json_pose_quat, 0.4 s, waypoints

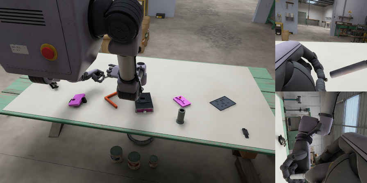R 536 3 173, 66 61 -43, -39 77 50, 25, tips 15 22 124, 22 63 125, 5 60 125, -11 55 122, -36 83 110. L 590 81 90, 19 -73 -66, -96 -1 -27, 0, tips 16 -41 108, 21 -52 109, 5 -44 64, -12 -42 57, -28 -39 52. Base. Camera -518 -374 827, 80 16 -58, 20 -98 1
{"right": {"position": [0.536, 0.003, 0.173], "rotation": [0.417, -0.066, 0.844, 0.331], "gripper": 0.025, "thumb": [0.015, 0.022, 0.124], "index": [0.022, 0.063, 0.125], "middle": [0.005, 0.060, 0.125], "ring": [-0.011, 0.055, 0.122], "little": [-0.036, 0.083, 0.110]}, "left": {"position": [0.590, 0.081, 0.090], "rotation": [0.189, 0.609, -0.678, 0.366], "gripper": 0.000, "thumb": [0.016, -0.041, 0.108], "index": [0.021, -0.052, 0.109], "middle": [0.005, -0.044, 0.064], "ring": [-0.012, -0.042, 0.057], "little": [-0.028, -0.039, 0.052]}, "base": [0.000, 0.000, 0.000]}

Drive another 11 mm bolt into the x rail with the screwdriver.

{"right": {"position": [0.536, 0.003, 0.174], "rotation": [0.416, -0.066, 0.845, 0.330], "gripper": 0.010, "thumb": [0.021, 0.061, 0.109], "index": [0.020, 0.037, 0.114], "middle": [0.005, 0.048, 0.120], "ring": [-0.012, 0.055, 0.122]}, "left": {"position": [0.588, 0.081, 0.096], "rotation": [0.231, 0.639, -0.647, 0.347], "thumb": [0.017, -0.044, 0.107], "index": [0.021, -0.048, 0.107], "middle": [0.005, -0.045, 0.064], "ring": [-0.012, -0.042, 0.058], "little": [-0.027, -0.039, 0.053]}}
